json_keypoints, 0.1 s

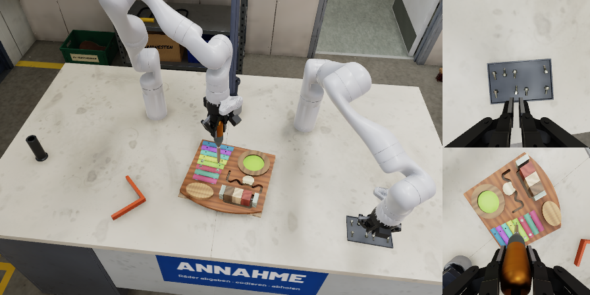R 347 -15 228, 0 1 -100, 76 -65 -1, 34. L 592 513 77, -19 3 -98, 16 99 0, 8. Camera 1191 87 1103, -65 -7 -75, -11 99 0
{"right": {"points": [346.7, -16.2, 347.6, 326.2, 2.7, 227.8, 367.3, -32.3, 227.4]}, "left": {"points": [614.6, 508.9, 194.3, 593.8, 526.7, 76.6, 589.5, 499.1, 76.5]}}

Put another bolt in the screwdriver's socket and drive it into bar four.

{"right": {"points": [347.2, -15.6, 347.6, 339.6, -7.7, 227.7, 354.8, -20.7, 227.5]}, "left": {"points": [613.6, 508.8, 192.3, 592.9, 527.1, 74.6, 588.4, 498.5, 74.5]}}
